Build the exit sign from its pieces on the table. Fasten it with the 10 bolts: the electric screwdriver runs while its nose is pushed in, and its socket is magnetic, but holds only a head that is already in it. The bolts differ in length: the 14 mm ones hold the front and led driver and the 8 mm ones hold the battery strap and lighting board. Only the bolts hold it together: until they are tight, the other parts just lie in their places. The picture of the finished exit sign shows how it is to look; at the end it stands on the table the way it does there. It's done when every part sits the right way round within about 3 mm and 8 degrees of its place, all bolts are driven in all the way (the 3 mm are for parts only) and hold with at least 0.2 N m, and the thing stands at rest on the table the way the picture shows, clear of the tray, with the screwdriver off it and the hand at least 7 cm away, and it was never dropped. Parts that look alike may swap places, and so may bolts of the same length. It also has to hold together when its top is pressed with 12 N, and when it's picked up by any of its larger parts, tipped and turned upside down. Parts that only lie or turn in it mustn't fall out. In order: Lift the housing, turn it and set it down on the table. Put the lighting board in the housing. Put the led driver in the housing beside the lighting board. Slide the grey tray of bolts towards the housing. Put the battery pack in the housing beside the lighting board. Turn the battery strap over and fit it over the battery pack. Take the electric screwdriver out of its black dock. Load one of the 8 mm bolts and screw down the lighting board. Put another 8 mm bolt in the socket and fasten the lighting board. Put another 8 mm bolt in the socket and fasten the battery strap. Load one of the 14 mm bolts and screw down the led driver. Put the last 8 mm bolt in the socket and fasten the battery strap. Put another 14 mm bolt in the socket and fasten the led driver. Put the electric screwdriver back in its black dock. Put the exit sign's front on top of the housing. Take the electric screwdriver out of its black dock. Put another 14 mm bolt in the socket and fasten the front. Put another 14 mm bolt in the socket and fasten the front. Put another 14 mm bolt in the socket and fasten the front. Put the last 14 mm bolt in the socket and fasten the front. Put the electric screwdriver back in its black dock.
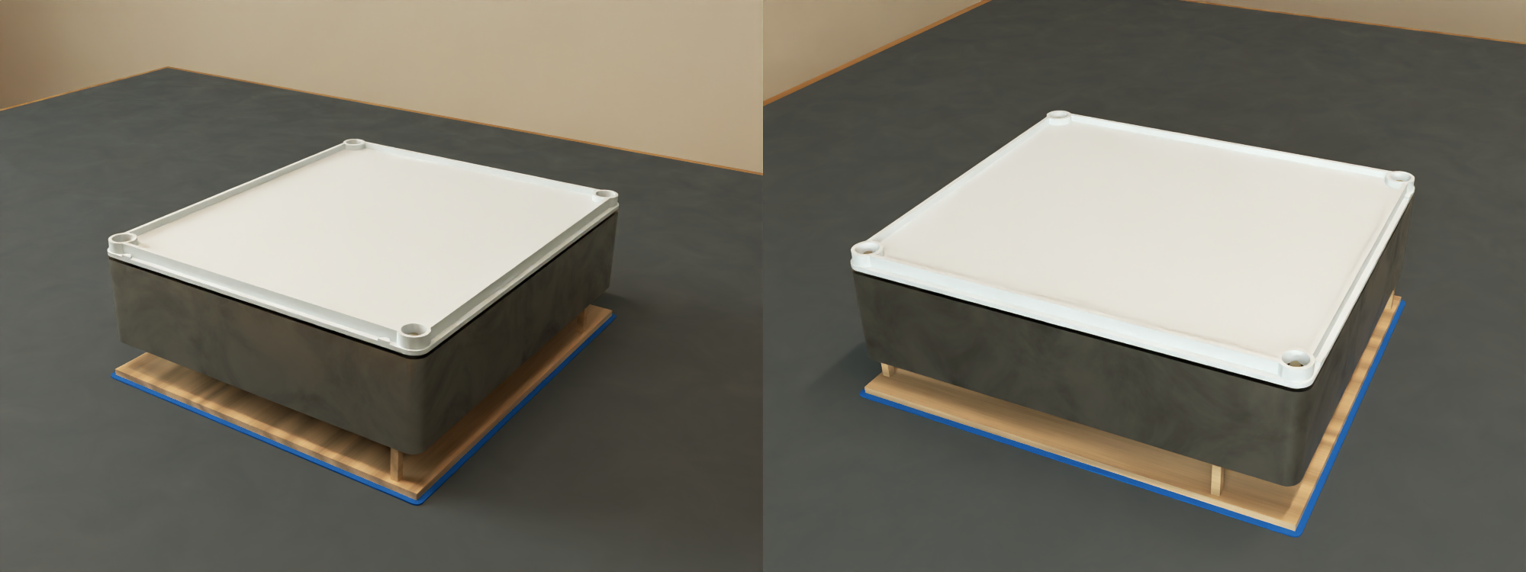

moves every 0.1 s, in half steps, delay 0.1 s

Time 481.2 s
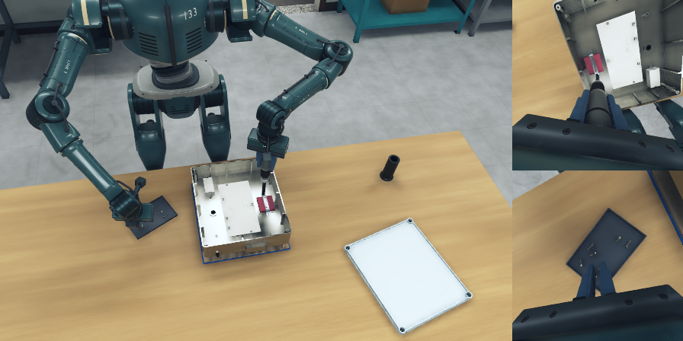C552 R422797431501594535600500498010e376698449 L517758455500600499405500531030e566699513

hold
hold
L500510502
hold
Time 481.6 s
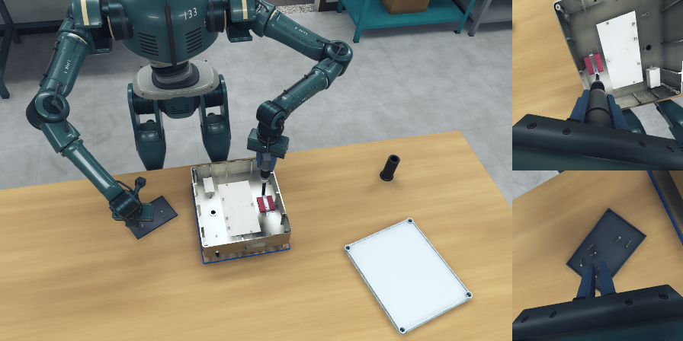C552 R422797431501594535600500498010e376698449 L517758455500600499405500531030e566699513

hold
L500510500
hold
hold
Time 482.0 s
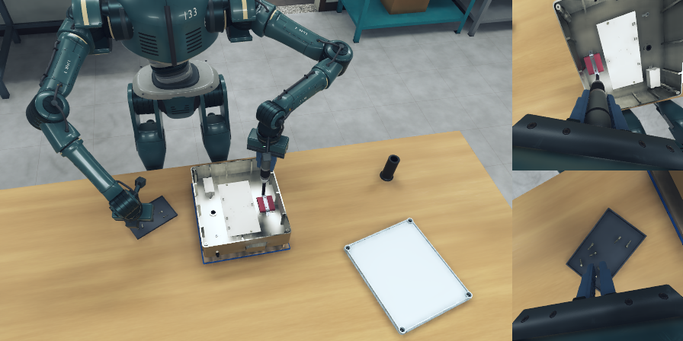C552 R422797431501594535600500498010e376698449 L517758455500600499405500531030e566700513

hold
Le482586516
hold
hold
